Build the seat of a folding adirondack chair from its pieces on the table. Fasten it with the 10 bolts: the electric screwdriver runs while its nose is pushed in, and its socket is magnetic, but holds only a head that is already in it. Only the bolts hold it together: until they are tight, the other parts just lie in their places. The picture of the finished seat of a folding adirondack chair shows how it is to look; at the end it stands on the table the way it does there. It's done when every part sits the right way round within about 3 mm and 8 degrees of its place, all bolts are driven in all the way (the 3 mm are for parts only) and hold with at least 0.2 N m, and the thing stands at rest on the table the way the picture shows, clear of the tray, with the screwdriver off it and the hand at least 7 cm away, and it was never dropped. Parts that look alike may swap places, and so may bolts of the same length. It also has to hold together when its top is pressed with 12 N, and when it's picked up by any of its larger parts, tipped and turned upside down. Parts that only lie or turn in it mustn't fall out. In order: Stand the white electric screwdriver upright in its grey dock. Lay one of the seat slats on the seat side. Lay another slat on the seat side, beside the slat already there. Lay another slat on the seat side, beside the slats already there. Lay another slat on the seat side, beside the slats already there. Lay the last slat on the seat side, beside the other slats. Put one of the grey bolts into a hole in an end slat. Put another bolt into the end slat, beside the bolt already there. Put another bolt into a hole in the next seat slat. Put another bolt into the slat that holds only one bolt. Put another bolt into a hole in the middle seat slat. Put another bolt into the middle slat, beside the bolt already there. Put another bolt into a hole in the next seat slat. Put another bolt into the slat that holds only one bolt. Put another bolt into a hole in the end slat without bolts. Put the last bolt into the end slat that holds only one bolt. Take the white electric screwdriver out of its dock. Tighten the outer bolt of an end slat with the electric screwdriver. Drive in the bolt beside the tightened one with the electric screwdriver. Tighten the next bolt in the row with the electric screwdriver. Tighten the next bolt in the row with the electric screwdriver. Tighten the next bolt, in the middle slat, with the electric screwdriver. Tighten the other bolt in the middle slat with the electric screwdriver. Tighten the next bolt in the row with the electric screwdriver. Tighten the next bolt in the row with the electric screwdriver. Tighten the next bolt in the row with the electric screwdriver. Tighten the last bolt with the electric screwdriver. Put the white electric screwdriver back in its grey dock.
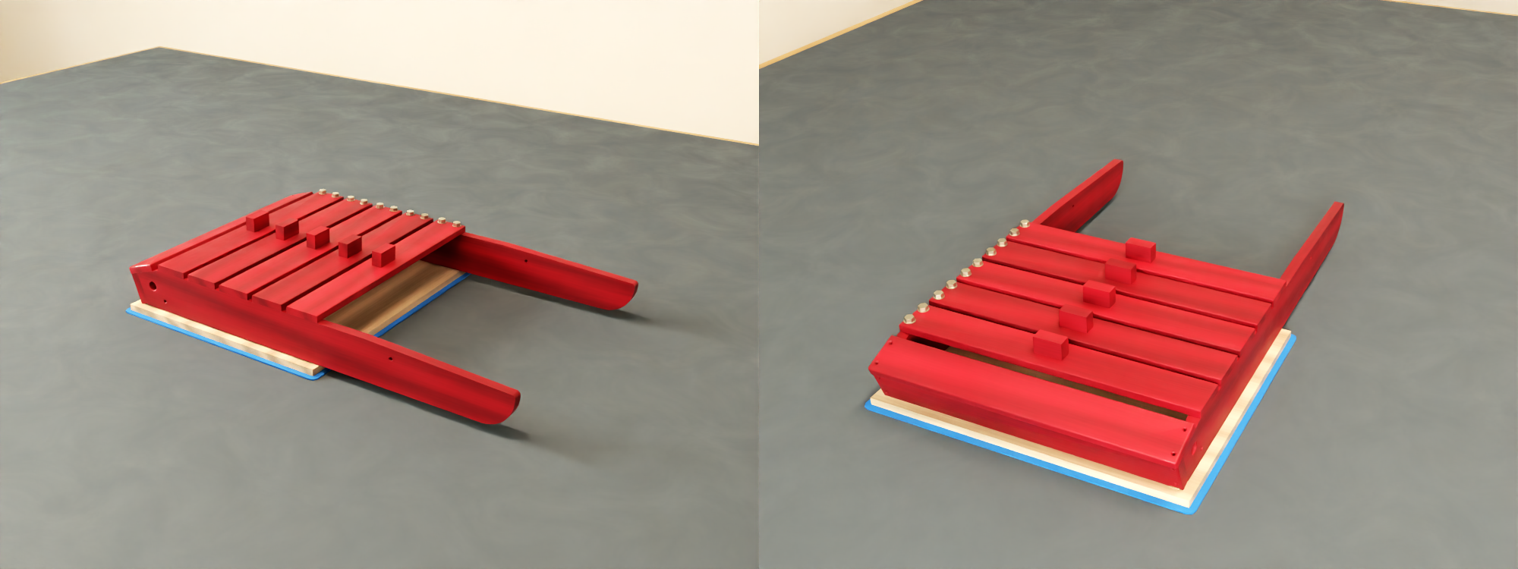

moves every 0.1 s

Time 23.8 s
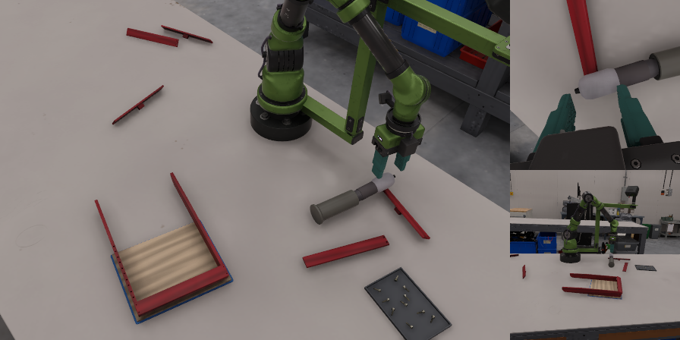C547 R574709444498600500408499460050e524603477

hold
hold
hold
hold
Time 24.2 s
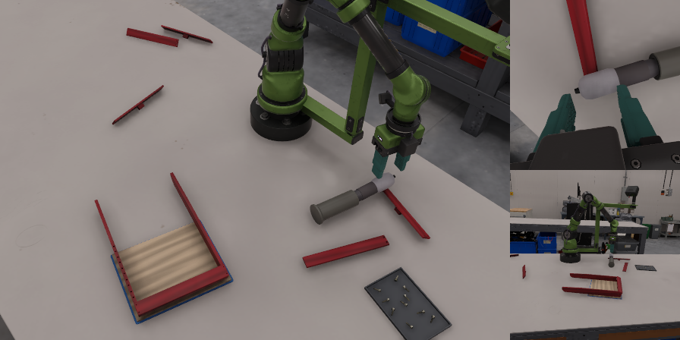C547 R574709444498600500408499460050e524603477

hold
hold
hold
hold
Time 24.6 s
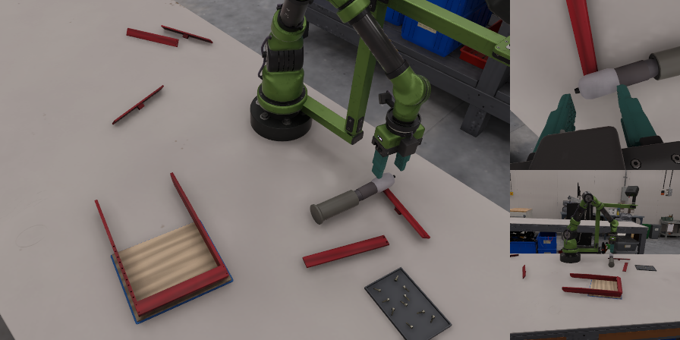C547 R574709444498600500408499460050e524603477

hold
hold
hold
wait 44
R499498499500501500500
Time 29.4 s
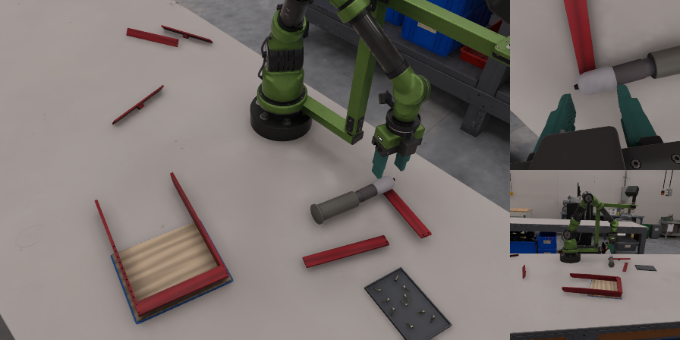C547 R574709444498600500408499460050e524603477

R495488497499508501500
R491477495498517502503e494493515
R487471493497525503500
R484471492496530504507
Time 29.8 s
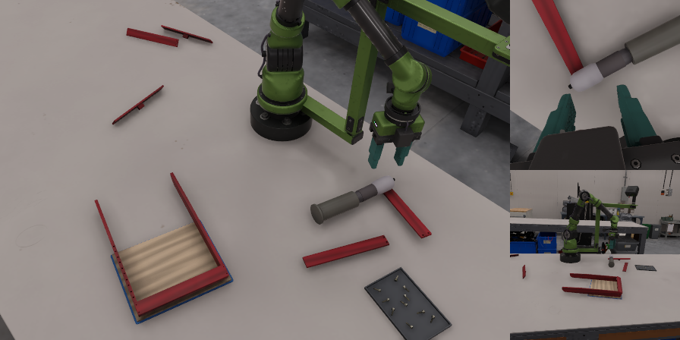C547 R570699442495600497401495488054e522600483

R483481492496533503500
R483493492495534503504
R484500492494533503500
R484502493494533503500
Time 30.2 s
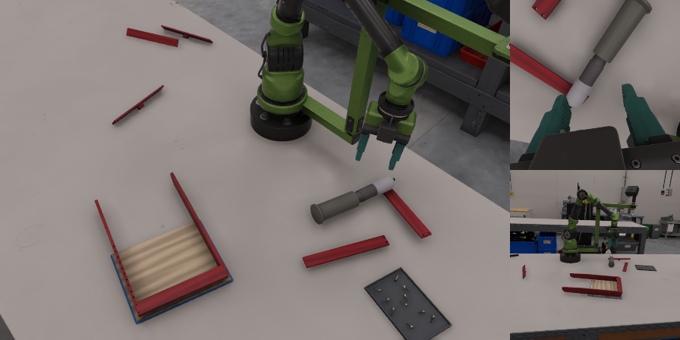C547 R563695438488599494408491537061e522598489

R484506493493533502500
R484511493493533502500e498502493
R485518493493532502500
R485523494492530501506
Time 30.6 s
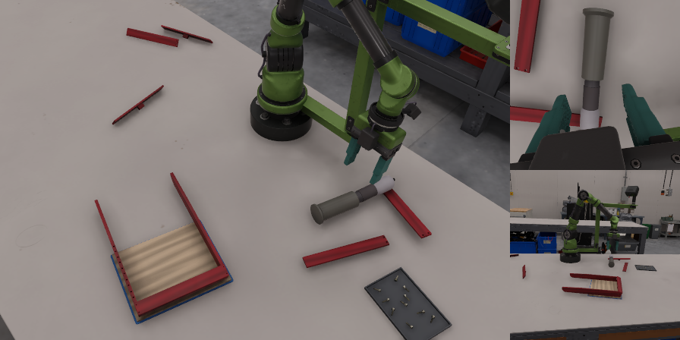C547 R556702435481598491436495577061e522599486

R488523496493524501500
R491519496495518500500e499506484
R496511497497509500500
R498504499499503500506
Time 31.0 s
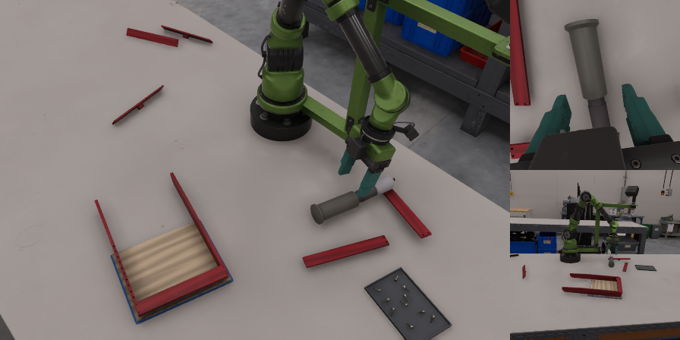C547 R553708434479597489454500589061e522601480

R500500500500500500506
R500500500500500500506
R500499500500500500506
R500500500500500500497
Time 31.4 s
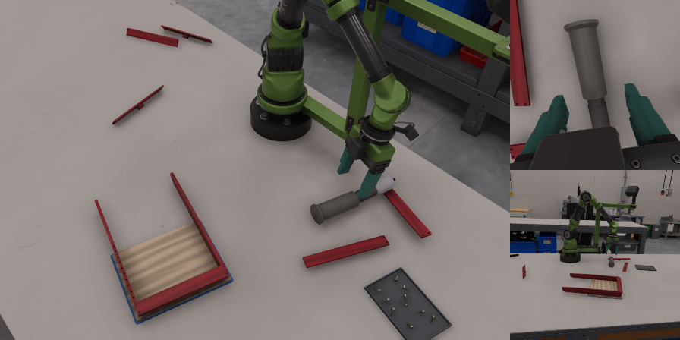C547 R553708434479597490455500589064e522601480

R500500500
hold
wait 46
R500506499499500501497
R499516497499500503500
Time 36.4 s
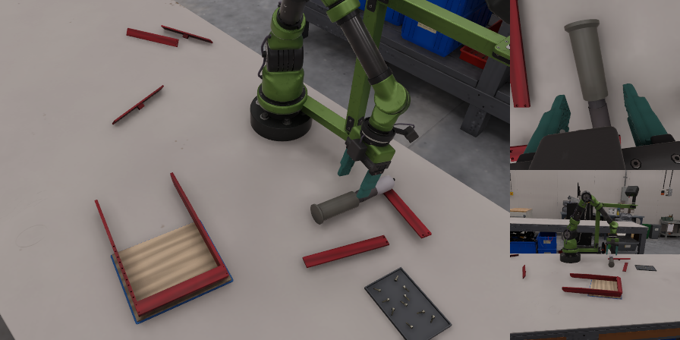C547 R552710434477597489455500589064e523602479

R498523496498499504504e503511477
R497524496498499504500
R496521497498500503490e501511480
R496517498499500501497
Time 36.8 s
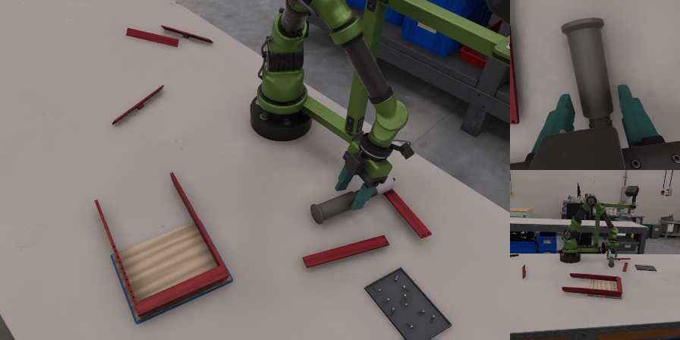C547 R551720432472595486454499589053e524606470

R496514498
R497514498
R498511499
R499505500500500500497
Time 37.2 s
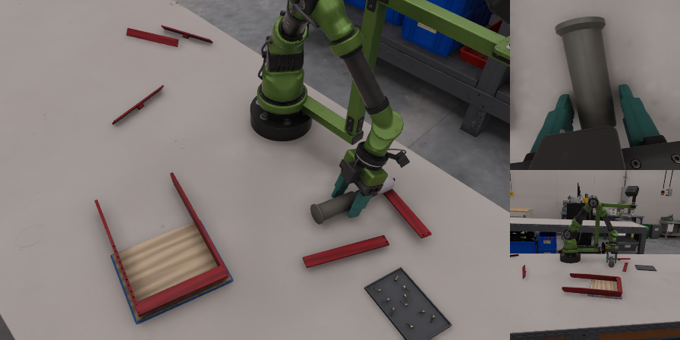C547 R550725432473595486454500589055e525609466

hold
hold
R500500499500500500460
R500500499500500500460
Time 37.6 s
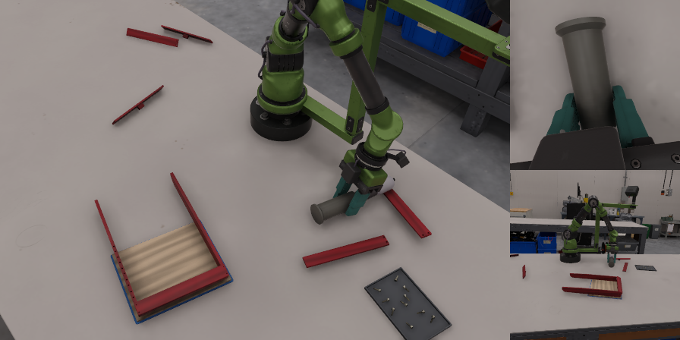C547 R550725432473595487455499589041e525609466

R500500500500500500460
hold
R500500500
hold
hold
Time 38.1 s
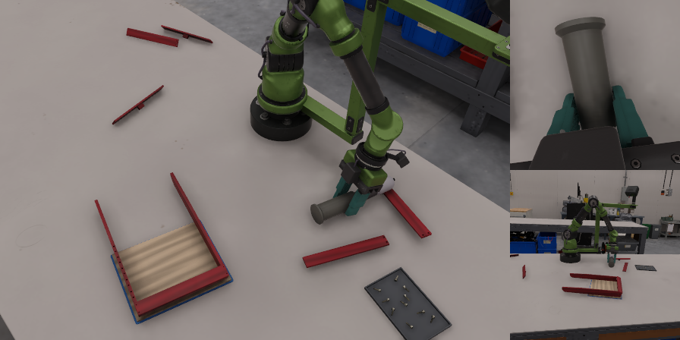C547 R550725432472595486455500589040e525609466

hold
hold
hold
hold
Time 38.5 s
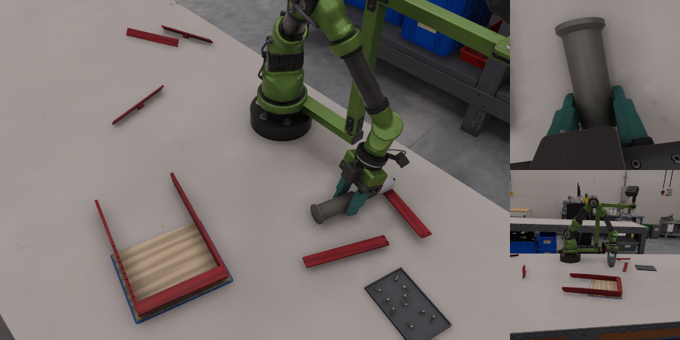C547 R550725432472595486454500589040e525609466

hold
R500499500500500499500
R501497500502500496500
R501493500504500493500
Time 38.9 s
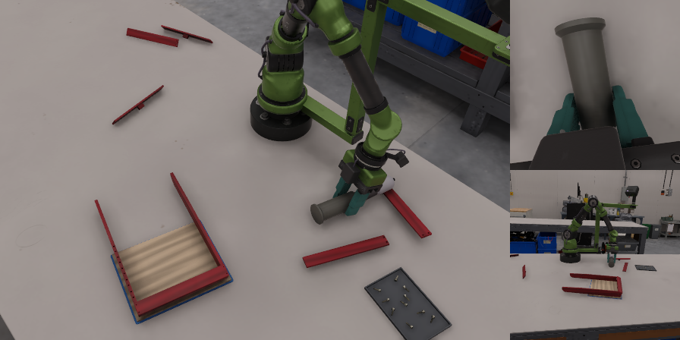C547 R550725432475596488454500589040e524609466

R501488500506500489500
R501484500507500487500
R501482499507501486500
R500481499507500486500
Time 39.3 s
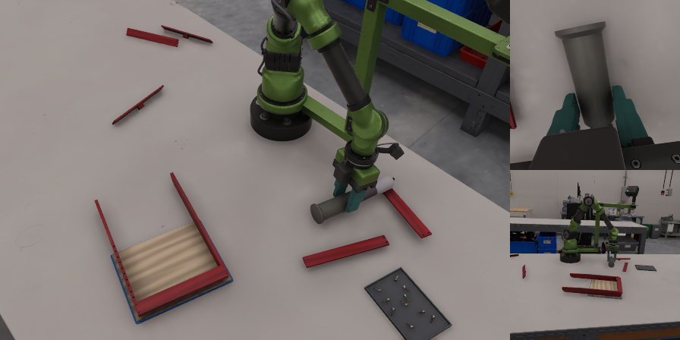C547 R550720432493600498454499589038e513607469

R498471499507499485500
R496472500509497486500e468502504
R495494502509494486500
R494499503509493485500
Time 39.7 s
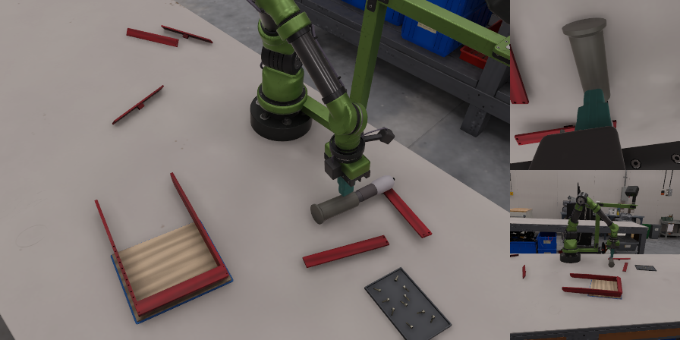C547 R549712431515598509450500586000e499607472

R502498499497503506500
hold
hold
R499501500
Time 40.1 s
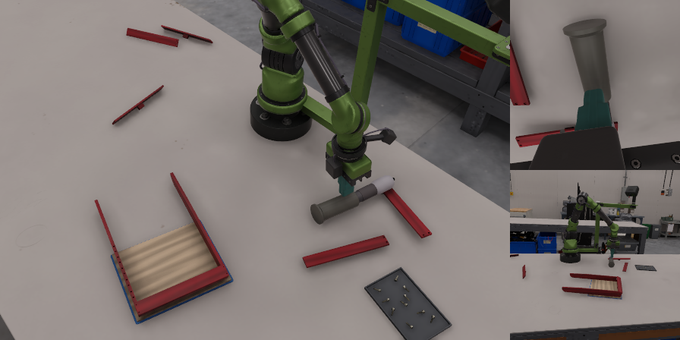C547 R549711431510599506452500588000e503606473

hold
hold
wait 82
R501499501500500500519
R503496501
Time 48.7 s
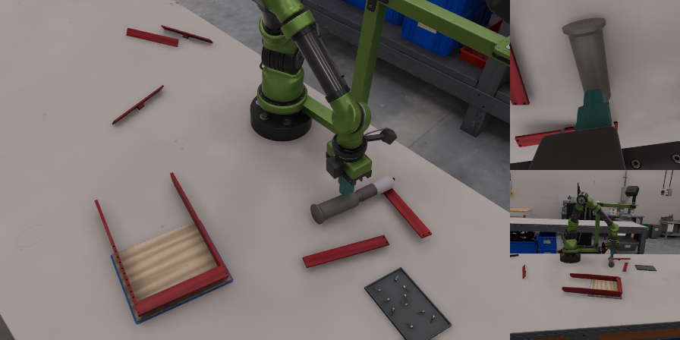C547 R549711431510599506452500588000e503605473

R505492502500500500530
R506489503
R508488504500500502535
R517490507500500505500
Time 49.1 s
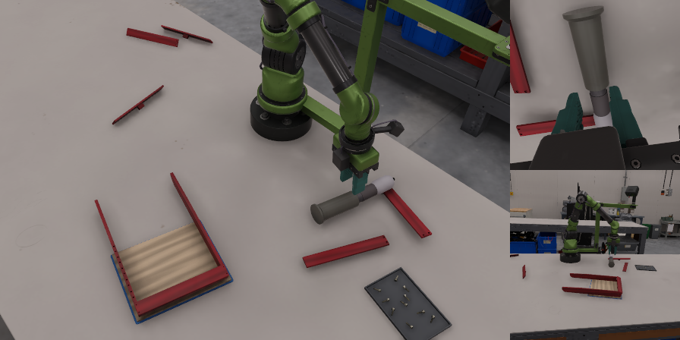C547 R553707433508600506452499588039e505604476

R526493512499500508523
R531497516497500511500
R533502518495501511506
R534505519493501510500
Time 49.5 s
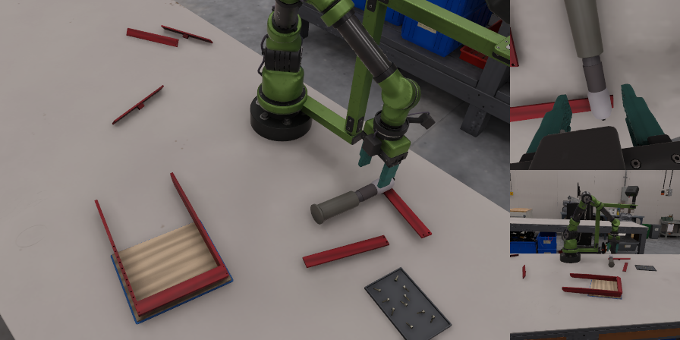C547 R566706440493600500453496588060e516603475

R530507517492500508500
R520511512494500505500
R511514507
R504509504499500500500
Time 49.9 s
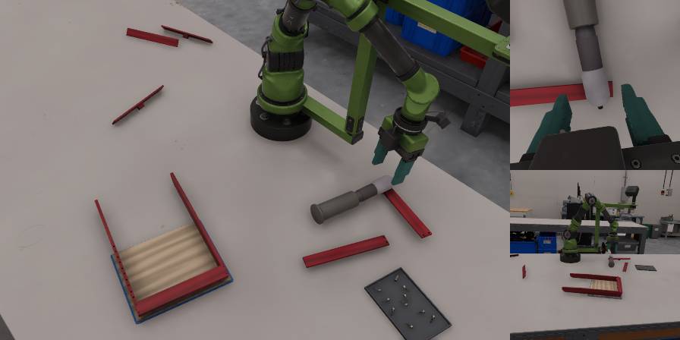C547 R574711444486599493453499588060e526605472

R501503501
hold
hold
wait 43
R500502500499500499503e497502497
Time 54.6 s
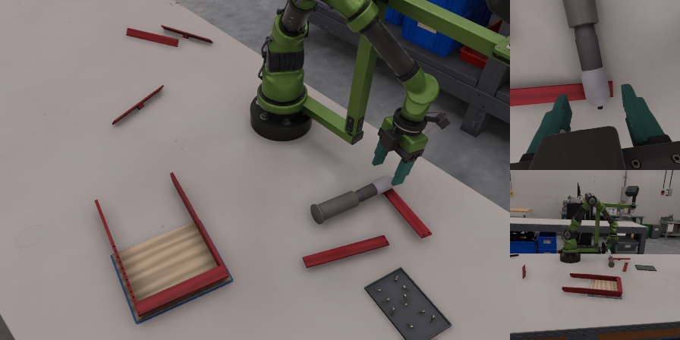C547 R574711445486599493453500588060e526606472

R501510501496501496500e496502495
R501518502493501494497e497503495
R501519502494500494500
R500516501496500496491
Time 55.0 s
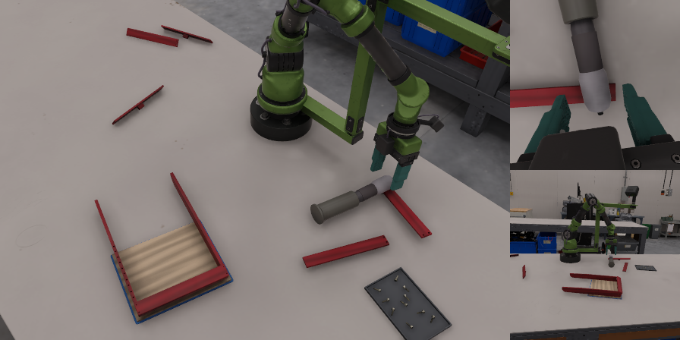C547 R574717445493599486454510588063e525607470

R499514500
R499512500500500500490e501507489
R499511498500500500500
R499510498
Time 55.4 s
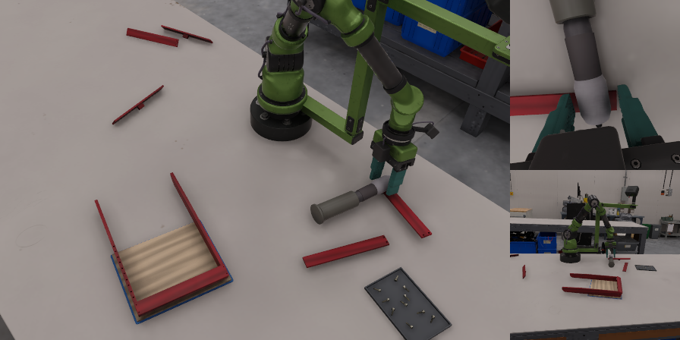C547 R574723445494599484455511588052e526609466

R500506499
R500502500
R500500500500500500460
R500500500500500500460
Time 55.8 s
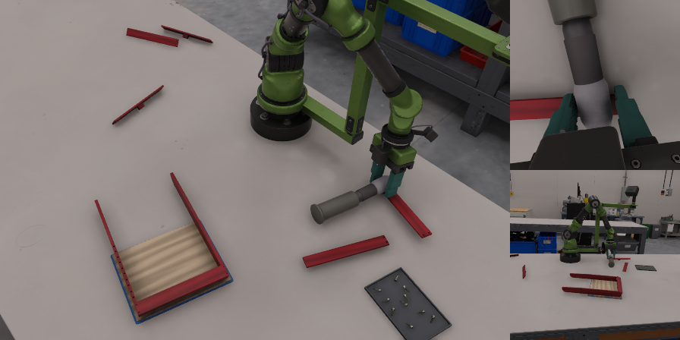C547 R574724444494598484455512588038e527610465

R500500500500500500462
hold
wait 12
R500499499501500499500
R500498499501500498500
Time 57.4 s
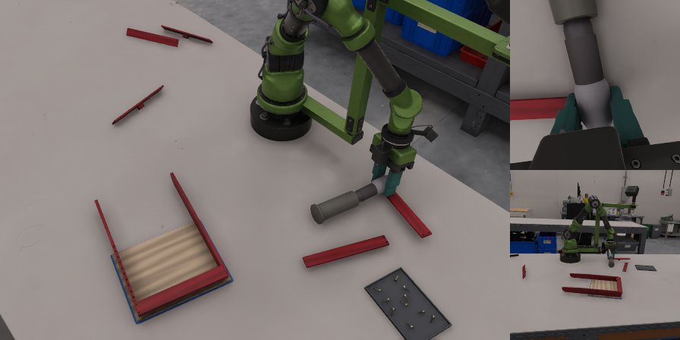C547 R574724444494599484454512588035e527610465

R500496499502500497500
R500495499502501496500
R500494499
R500494499501501497500
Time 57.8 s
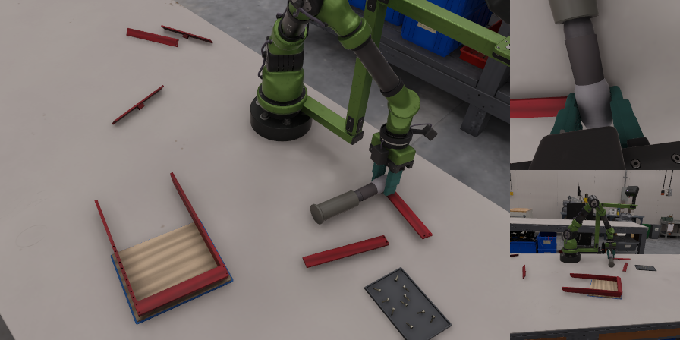C547 R574723444497599486454511588035e525609466

R500492499502501496500
R500492499502501496500
R499492498502501496500
R499492499502501496500
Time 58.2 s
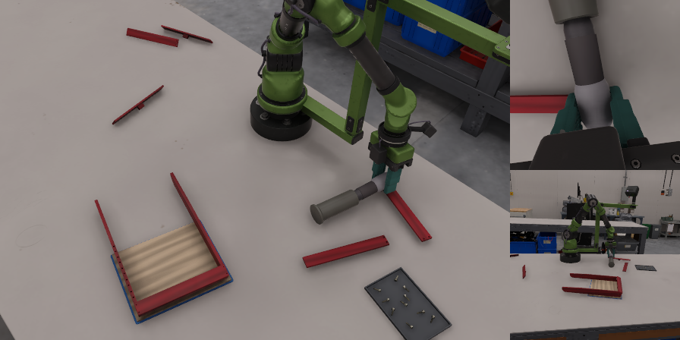C547 R574721444501599488455511588035e521608467

R499492499502501496500
R499492499501501497500
R500493499501501497500
R500494498501501497500
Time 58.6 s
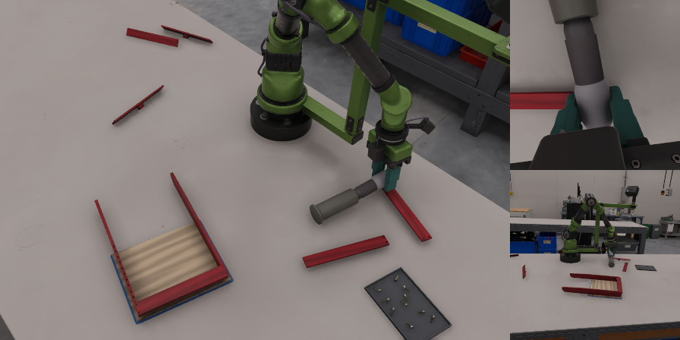C547 R574719444505599490455511589035e518607468

hold
hold
hold
hold
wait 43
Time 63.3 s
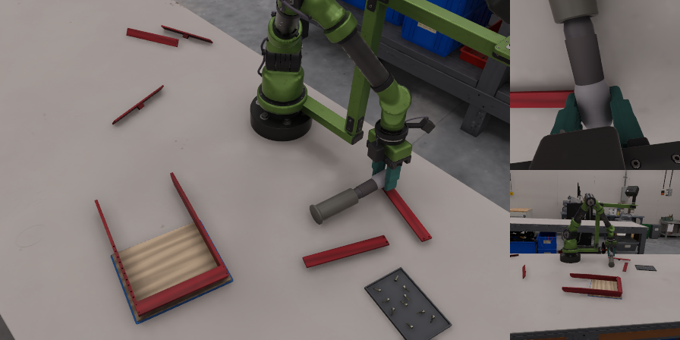C547 R574719444506599490455511589035e518607468

R499496499501501498500
R498493498502501497500
R497490498503501495500
R497488498504501493500
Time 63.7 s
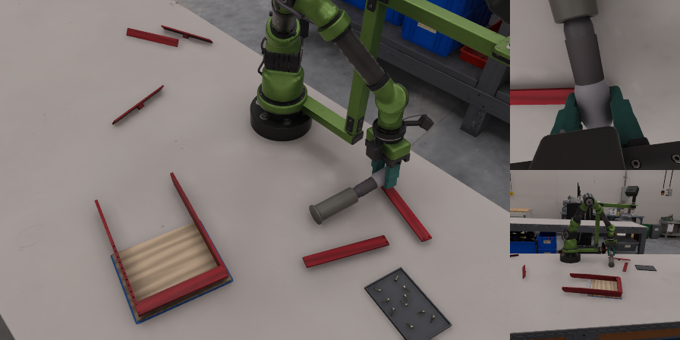C547 R573716444511599493456511589035e515607469

R496486497504501492500
R496484497505501491500
R495483496505501491500
R494482496505501490500e466506501
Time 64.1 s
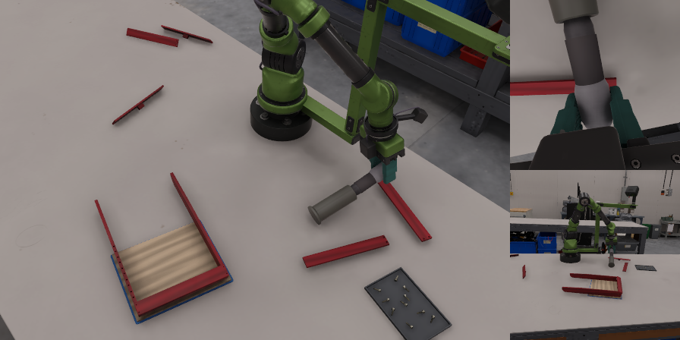C547 R572710443523597499457511590035e505607471

R492481495506501490500
R491481494506501489500
R490482494506501489500
R490483493506501489500
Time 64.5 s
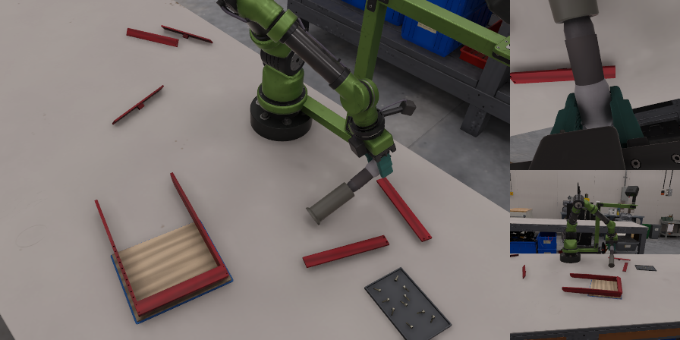C547 R568702441538592507459510591035e490611471

R489484493506501489500
R488484492506501489500
R488485492506500489500
R489486492506500489500
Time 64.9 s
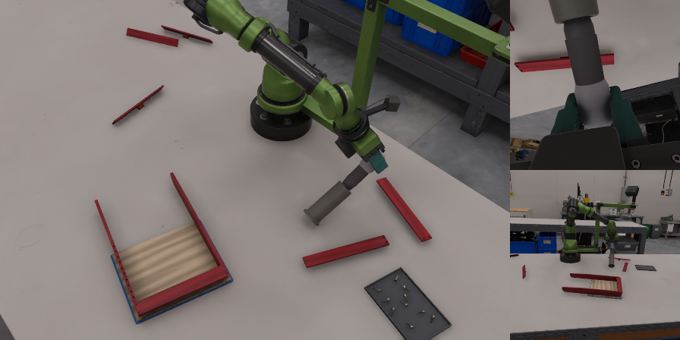C547 R564696439551585514460508591035e477618472

R489488492505500490500
R489489492505501491500
R490491493504501492500
R491493494503500493500
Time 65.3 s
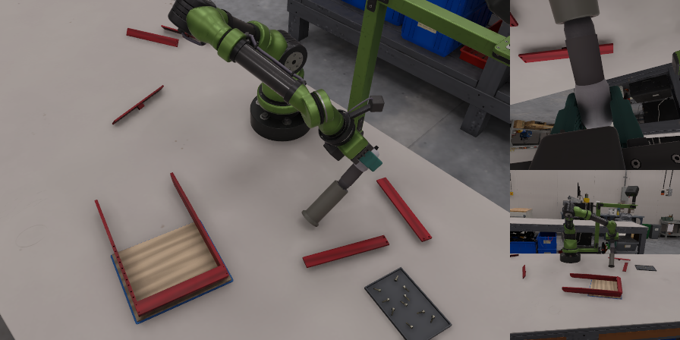C547 R560692437561577519462507592035e468624472

R492495495502500495500
R494496496502500496500
hold
hold
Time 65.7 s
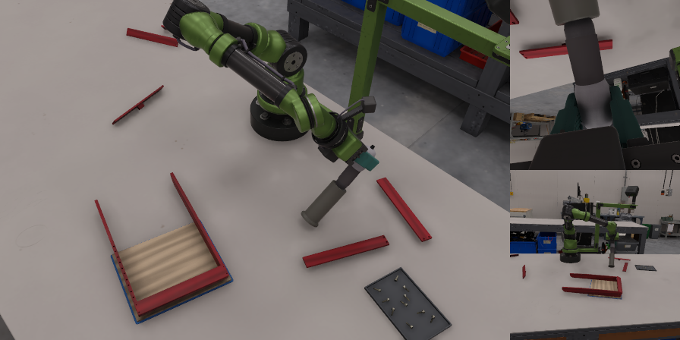C547 R558690436564574521462507592035e465628473

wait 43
R499499499
hold
R498498498500500499500
R496497497501500498500
R494495495502500496500e491511500
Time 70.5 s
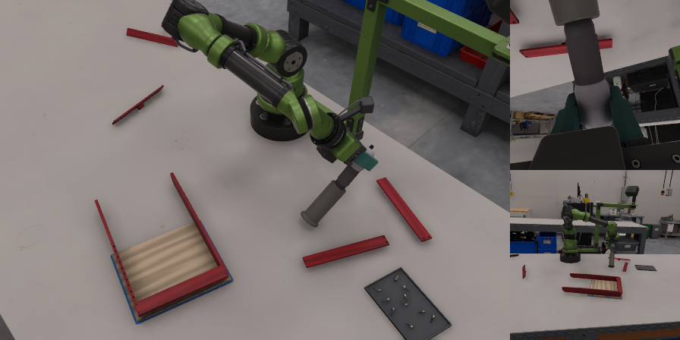C547 R558690435565572522462506592035e464628473

R491494494502501495500
R488493493503501494500
R486491492503500493500
R485491491503500493500
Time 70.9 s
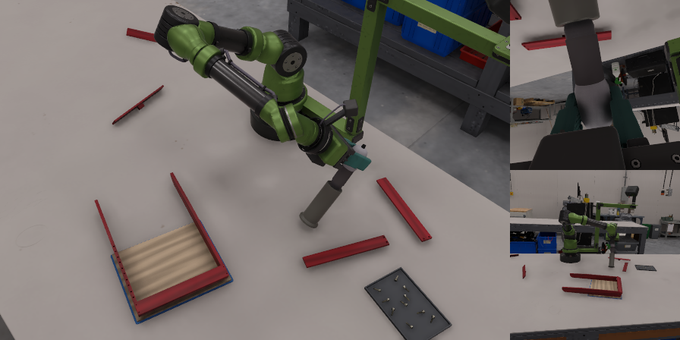C547 R553687433573564526463506593035e459635473

R486491491503500494500
R486492491503500493500
R487493492504500493500
R487494493504500493500e491518500
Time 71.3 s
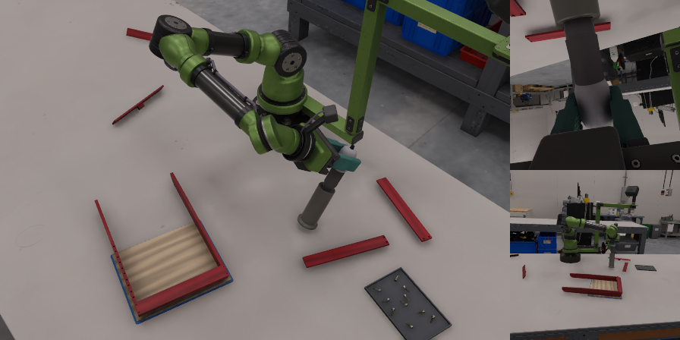C547 R547683429579555529463504593035e456640474

R488495493503500492500
R488496493504500491500
R487498492504500491500
R487499493504500491500
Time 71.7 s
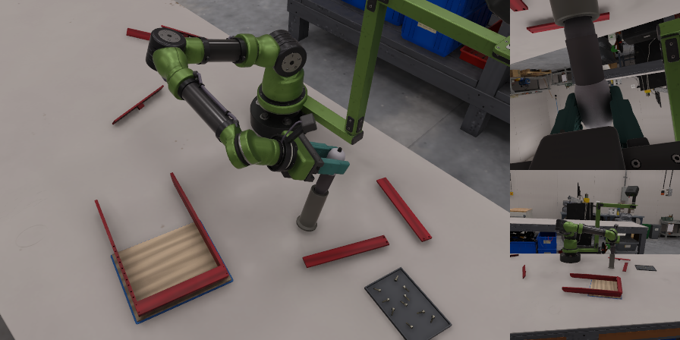C547 R541682426584544531464503593035e452647474

R488499494504500491500
R490500495504499491500
R491500495504499492500
R493501495504500493500
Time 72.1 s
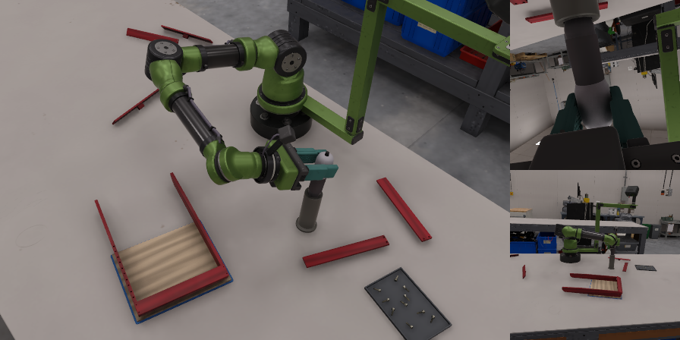C547 R535681423589531534464501593035e450654473

R494502496503500494500
R495502497502499494500
R497502498502500496500
R498502498502500496500
